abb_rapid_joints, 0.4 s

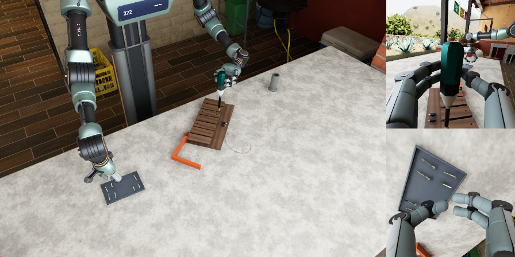R joints 35 19 47 20 -96 141, 527 -393 48, -19 12 -98, -89 -45 12, 6, tips 0 -12 130, 12 11 131, -12 11 131. L joints -17 28 94 130 -61 -18, 431 190 203, 49 -87 6, -87 -49 1, 27, tips 0 23 145, 12 -20 146, -12 -21 146. Torso joints 781. Base. Camera 1252 -496 964, -59 39 -70, 55 84 0
T_ROB_R: MoveAbsJ [34.8,19.2,47.5,19.9,-96.1,141.0], vmax, fine, tool0;
T_ROB_R: g_MoveTo 5.7;
T_ROB_R: Set_thumb [0.0,-12.0,129.8];
T_ROB_R: Set_index [11.5,10.9,131.1];
T_ROB_R: Set_middle [-11.5,10.7,130.8];
T_ROB_L: MoveAbsJ [-17.4,28.2,93.9,130.0,-60.6,-17.8], vmax, fine, tool0;
T_ROB_L: g_MoveTo 26.6;
T_ROB_L: Set_thumb [0.0,22.9,144.6];
T_ROB_L: Set_index [11.5,-20.4,146.3];
T_ROB_L: Set_middle [-11.5,-21.2,145.7];
Set_torso [780.8];
Set_base [0.0,0.0,0.0];

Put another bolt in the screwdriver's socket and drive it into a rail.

T_ROB_R: g_MoveTo 6.0;
T_ROB_R: Set_thumb [0.0,-12.1,129.9];
T_ROB_R: Set_index [11.5,11.0,131.1];
T_ROB_R: Set_middle [-11.5,10.1,130.4];
T_ROB_L: MoveAbsJ [-17.3,27.8,94.0,129.5,-60.6,-17.6], vmax, fine, tool0;
T_ROB_L: g_MoveTo 12.0;
T_ROB_L: Set_thumb [0.0,-3.2,133.6];
T_ROB_L: Set_index [11.5,2.4,136.5];
T_ROB_L: Set_middle [-11.5,-0.3,137.6];
